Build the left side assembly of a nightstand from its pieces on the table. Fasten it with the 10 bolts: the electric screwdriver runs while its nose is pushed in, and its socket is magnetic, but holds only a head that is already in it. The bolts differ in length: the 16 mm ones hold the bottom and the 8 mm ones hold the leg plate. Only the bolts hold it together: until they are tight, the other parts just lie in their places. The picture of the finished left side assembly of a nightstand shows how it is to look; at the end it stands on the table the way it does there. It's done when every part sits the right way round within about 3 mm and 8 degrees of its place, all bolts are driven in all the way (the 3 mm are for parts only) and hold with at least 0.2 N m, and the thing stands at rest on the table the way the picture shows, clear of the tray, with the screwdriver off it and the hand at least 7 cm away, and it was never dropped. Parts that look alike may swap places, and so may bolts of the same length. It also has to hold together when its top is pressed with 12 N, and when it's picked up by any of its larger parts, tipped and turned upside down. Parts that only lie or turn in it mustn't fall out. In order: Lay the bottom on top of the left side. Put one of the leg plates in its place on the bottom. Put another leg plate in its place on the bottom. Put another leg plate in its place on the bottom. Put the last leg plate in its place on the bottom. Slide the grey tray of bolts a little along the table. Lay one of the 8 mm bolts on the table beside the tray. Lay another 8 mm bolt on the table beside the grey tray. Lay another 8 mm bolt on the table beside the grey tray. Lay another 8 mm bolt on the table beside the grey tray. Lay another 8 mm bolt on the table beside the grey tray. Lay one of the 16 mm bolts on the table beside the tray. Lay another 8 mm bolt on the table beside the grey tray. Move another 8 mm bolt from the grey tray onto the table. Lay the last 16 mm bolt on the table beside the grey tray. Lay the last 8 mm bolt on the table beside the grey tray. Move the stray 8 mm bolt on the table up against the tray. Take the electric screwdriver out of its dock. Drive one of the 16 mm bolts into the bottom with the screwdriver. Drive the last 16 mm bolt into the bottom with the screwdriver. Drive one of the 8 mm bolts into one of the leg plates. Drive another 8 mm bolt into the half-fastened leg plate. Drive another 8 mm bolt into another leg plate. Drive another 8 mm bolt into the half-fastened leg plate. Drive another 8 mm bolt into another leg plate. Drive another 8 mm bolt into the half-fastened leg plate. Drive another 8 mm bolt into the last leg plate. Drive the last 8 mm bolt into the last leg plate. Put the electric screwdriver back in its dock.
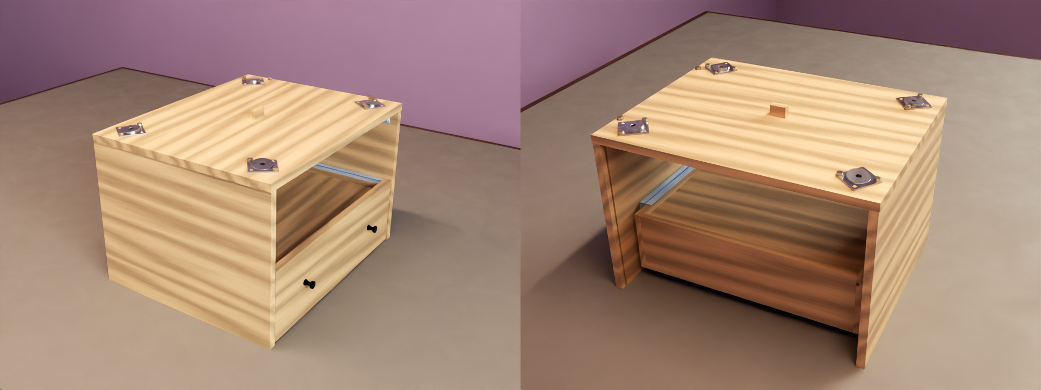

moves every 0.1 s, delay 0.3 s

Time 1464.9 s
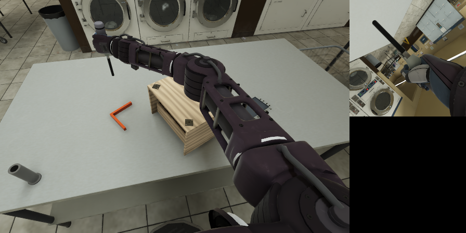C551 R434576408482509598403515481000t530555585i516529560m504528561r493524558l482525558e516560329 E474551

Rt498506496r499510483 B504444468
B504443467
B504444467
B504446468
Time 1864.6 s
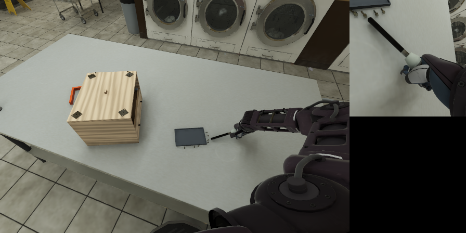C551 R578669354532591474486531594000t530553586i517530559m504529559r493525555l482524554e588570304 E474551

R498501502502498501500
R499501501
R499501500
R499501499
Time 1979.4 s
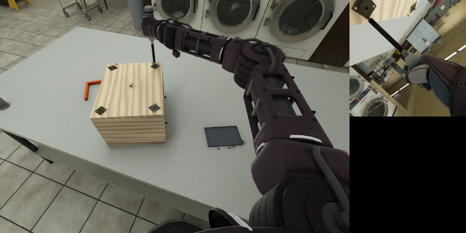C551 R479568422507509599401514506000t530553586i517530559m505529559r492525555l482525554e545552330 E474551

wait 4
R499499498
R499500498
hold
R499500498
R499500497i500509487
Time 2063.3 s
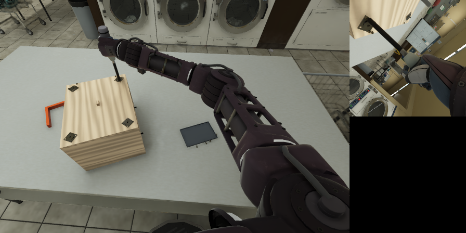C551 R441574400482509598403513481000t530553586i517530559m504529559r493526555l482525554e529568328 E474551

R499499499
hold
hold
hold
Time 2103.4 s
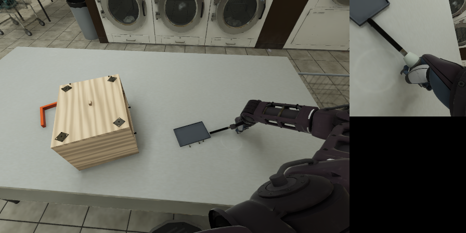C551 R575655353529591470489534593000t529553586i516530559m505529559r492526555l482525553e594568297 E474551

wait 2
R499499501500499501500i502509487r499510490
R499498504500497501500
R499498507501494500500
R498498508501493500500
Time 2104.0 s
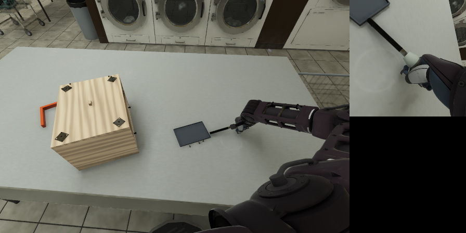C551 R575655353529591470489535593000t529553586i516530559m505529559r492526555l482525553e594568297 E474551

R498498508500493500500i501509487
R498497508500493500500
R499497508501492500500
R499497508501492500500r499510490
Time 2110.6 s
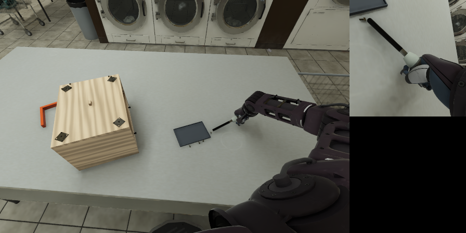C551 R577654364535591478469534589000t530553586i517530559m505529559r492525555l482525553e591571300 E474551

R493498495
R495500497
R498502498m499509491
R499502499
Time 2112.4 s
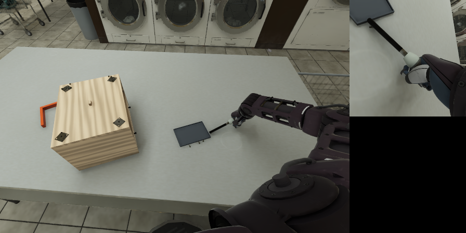C551 R574655361535591477469535588000t529553586i516530559m504529559r492525555l482525553e591572300 E474551

hold
R499500500
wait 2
Ri502509487r499510490
hold
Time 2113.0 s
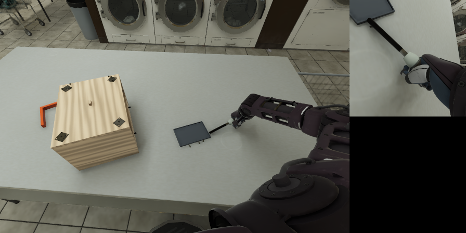C551 R573656361535591477469535588000t529553586i516530559m504529559r493526555l482525553e591572300 E474551

hold
Rm500509492r498510490
R500497499i501509487
R500495500
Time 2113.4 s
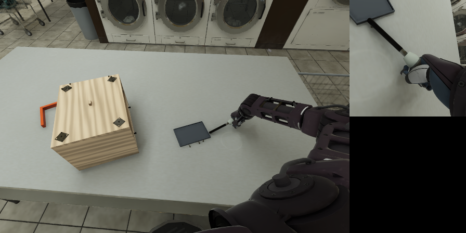C551 R573656361535591477469535588000t530553586i517530559m504529559r493526555l482525553e591572300 E474551

R501493501
R503495503
R506497504
R508499506m500509491
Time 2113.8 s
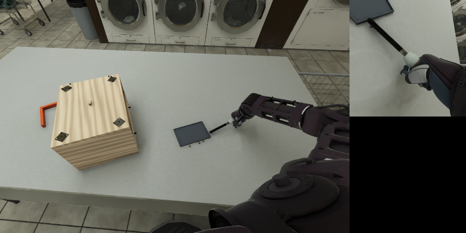C551 R574655361535591477469535588000t530553586i517530559m505529559r492526555l482525553e591572300 E474551

R508499506l501509486
hold
R501498500501500500500
Rl500509486
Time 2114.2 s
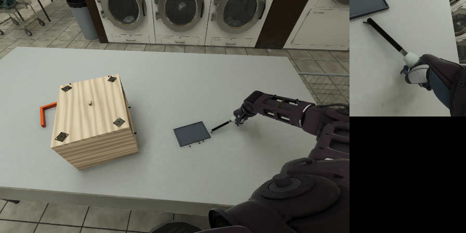C551 R577654364535591477469535588000t530553586i517530559m505529559r492526555l482525553e591572300 E474551

hold
hold
hold
hold
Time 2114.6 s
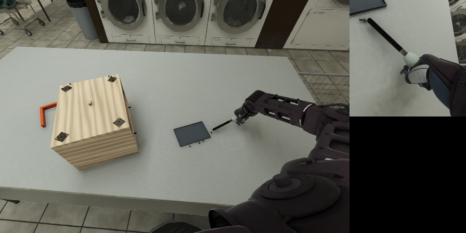C551 R578654364535591477469534588000t530553586i517530559m505529559r492525555l482525553e591572300 E474551

hold
hold
hold
hold
Rr499510491
Ri500509487l499509487
hold
hold
Ri501509487
hold
hold
hold
hold
Rr499510490
Rl500509486
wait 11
Ri502509487
hold
hold
Rm499509491
hold
Ri501509487
hold
hold
hold
hold
hold
hold
hold
Rm500509491
hold
hold
hold
hold
R500499499
R500502499
R500504499
R500503499
Ri500509487
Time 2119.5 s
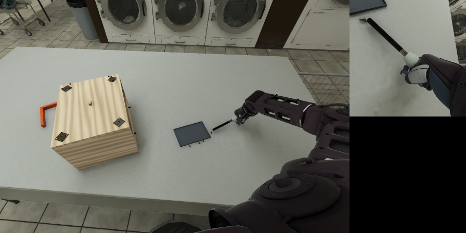C551 R578654364535591477469534588000t530553586i517530559m504529559r493526555l482525553e591572300 E474551

hold
hold
hold
Ri501509487
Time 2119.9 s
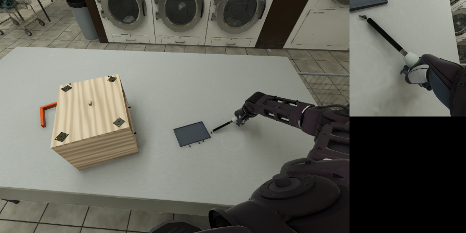C551 R578656364535591477469534588000t529553586i516530559m504529559r492526555l482525553e590573300 E474551

hold
R499500499m500510492
Rl501509486
R499501499
R499501499
R499502499l500509486
R499498499
Rm500509491
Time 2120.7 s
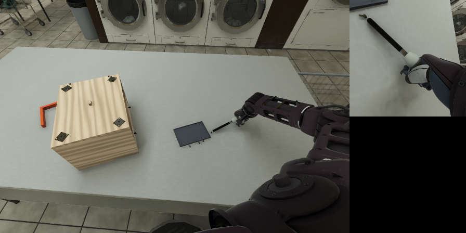C551 R578657364535591477469534589000t529553586i516530559m505529559r493526555l482525554e590573300 E474551

hold
hold
hold
hold
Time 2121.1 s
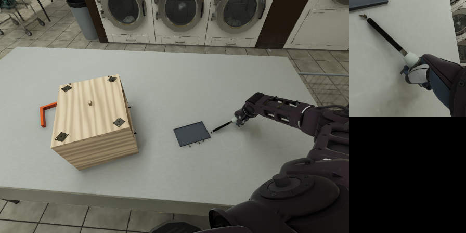C551 R578657364535591477468534588000t529553586i516530559m505529559r493526555l482525553e590573300 E474551

Ri502509487
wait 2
Rl499509486
R498498501
R496498503i501509487
R495498504
R494498503
R495498500
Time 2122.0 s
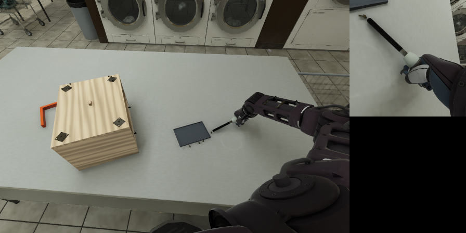C551 R578656364535591477469534588000t530553586i517530559m505529559r493526555l482525553e590573300 E474551

R495499498
R495499497
R494499497
R496499497
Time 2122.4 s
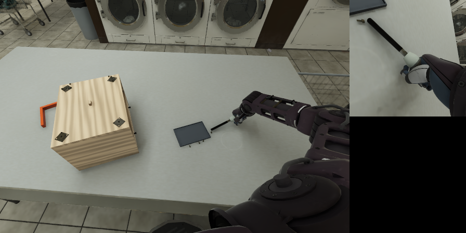C551 R576656365535591477469534589000t530553586i517530559m505529559r493526555l482525553e589574301 E474551

R498499497
R500498498
R502498498
R502499498l500509486
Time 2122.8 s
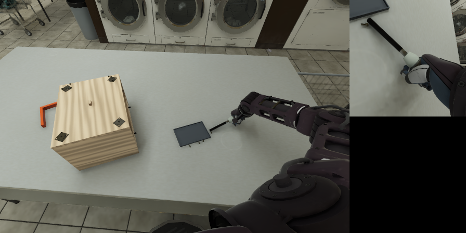C551 R574657365535591477469534589000t530553586i517530559m505529559r493526555l482525553e589574301 E474551

R501499498
R501498498
R501498498i500509487
hold
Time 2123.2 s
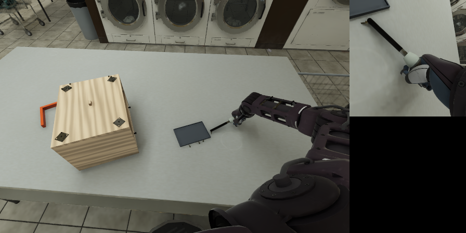C551 R575657364535591477469534589000t530553586i517530559m505529559r493526555l482525553e590574301 E474551

R500499498
hold
R500498498
R501498498i501509487
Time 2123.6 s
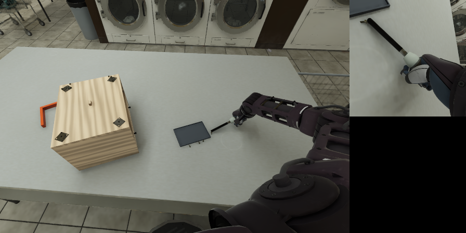C551 R576656364535591477469534588000t529553586i516530559m505529559r493526555l482525553e590573300 E474551

R501499498
R500499498
R500498498
R500498498
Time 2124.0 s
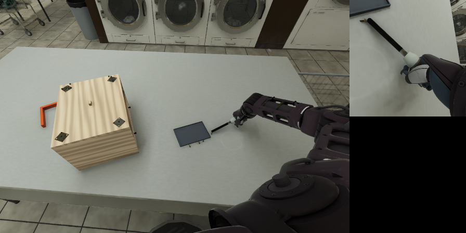C551 R576656363535591477469534588000t529553586i516530559m505529559r493526555l482525553e590573300 E474551

R501498498
R502498499
R503498501m499509491
R504497502
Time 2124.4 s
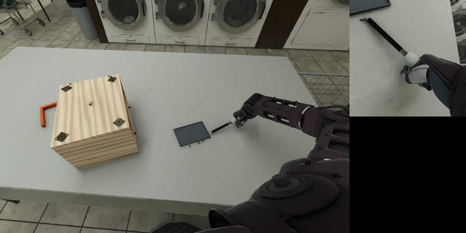C551 R577656363535591477469534588000t529553586i516530559m505529559r493526555l482525553e591572300 E474551

R506496503
R505496502
hold
Rm500509491
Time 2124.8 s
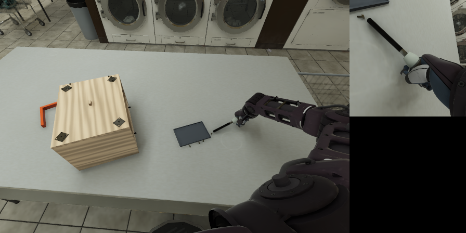C551 R579656363535591477469534588000t529553586i516530559m504529559r493526555l482525553e591572300 E474551

hold
Ri502509487
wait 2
R499497498
R499495497
R500496498500501500500
Ri501509487
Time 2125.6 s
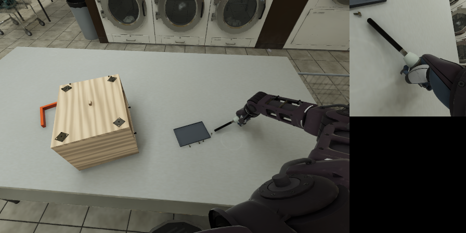C551 R580655364535591477469534588000t530553586i517530559m504529559r493526555l482525553e591572300 E474551

hold
hold
hold
Rl501509486
hold
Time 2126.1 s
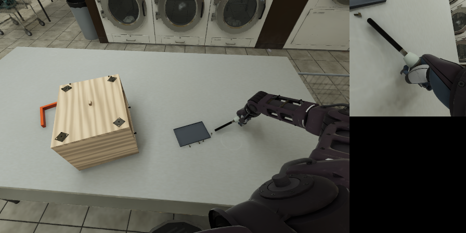C551 R580655363535591477469535589000t530553586i517530559m504529559r493526555l482525553e592571299 E474551

Rm500509491
R499498499
hold
Rl500509486
hold
hold
hold
Ri500509487
hold
Rl499509487
hold
hold
hold
Ri501509487
hold
hold
Rr499510489
hold
hold
Rr499510490
hold
hold
hold
hold
Ri502509487l500509486
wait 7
Ri501509487
hold
hold
Rr498510491
hold
hold
hold
Rm500510492
hold
Rr499510490
Ri500509487
hold
R498499499
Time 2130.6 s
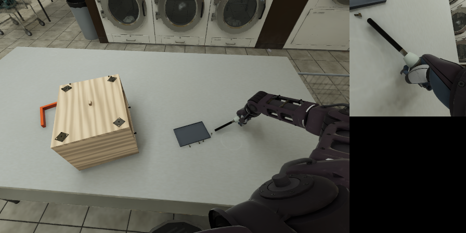C551 R580654363535591477469535589000t530553586i516530559m505529559r492525555l482525553e592571299 E474551

R496499497
R493498496
R492498495
R492498495l501509487
R493498496i501509487m499509491r500510490
R493497496
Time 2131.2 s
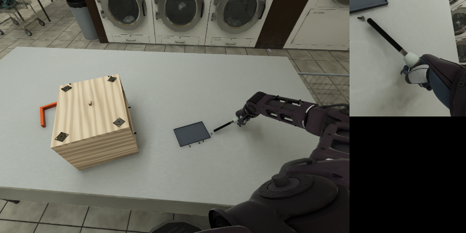C551 R578654362535591477469534589000t529553586i516530559m505529559r492525555l482525553e592571299 E474551

R493498496
R493498496
R494499497500499501500m500509491
R496500498l500509487
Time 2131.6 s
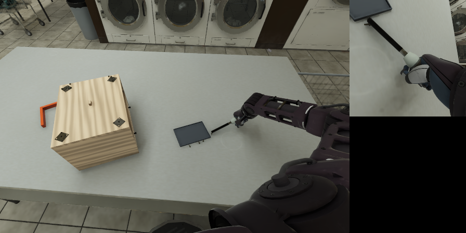C551 R576654361535591477469535589000t529553586i516530559m504529559r493526555l482525554e592570299 E474551

R497502498500500500500r499510491
R498503499
hold
Rr498510490l499509487
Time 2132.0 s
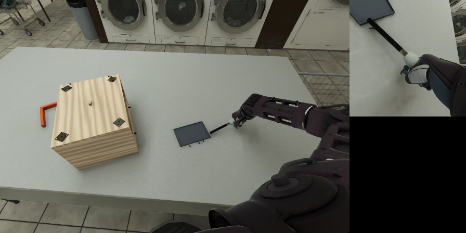C551 R574655360535591477468534588000t529553586i516530559m504529559r493526555l482525554e592570299 E474551

hold
Ri502509487
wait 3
R499499499
R499500499
Rl500509486
R500500499i501509487r499510490
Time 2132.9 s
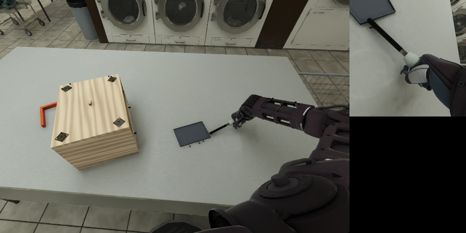C551 R574655360535591477469535588000t530553586i517530559m504529559r492526555l482525554e592571299 E474551

Rm500509491
hold
R500499499
hold
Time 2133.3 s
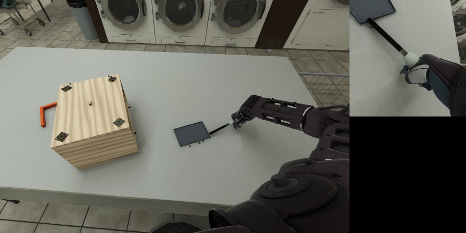C551 R574656360535591477469535588000t530553586i517530559m504529559r492526555l482525554e592572299 E474551

R500500499
hold
R499499498
hold
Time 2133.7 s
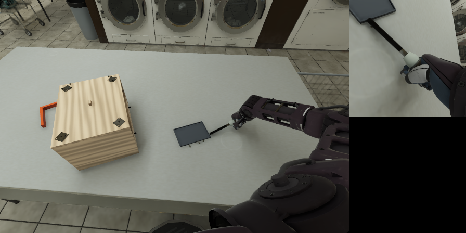C551 R574656360535591477469535588000t530553586i517530559m505529559r492526555l482525553e592572299 E474551

R500499499
R500499499
R500499498
R500499498
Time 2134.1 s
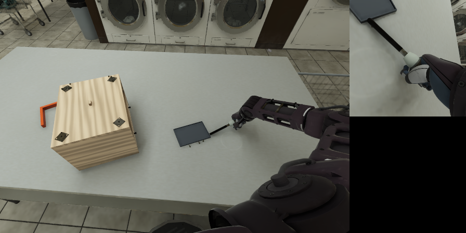C551 R574656359535591477469535588000t530553586i517530559m505529559r492526555l482525553e592571299 E474551

R501499499
hold
hold
Ri500509487
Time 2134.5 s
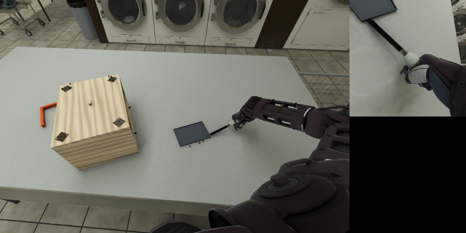C551 R574656359535591477469535588000t530553586i517530559m505529559r492526555l482525553e592571299 E474551

hold
hold
hold
R499499499
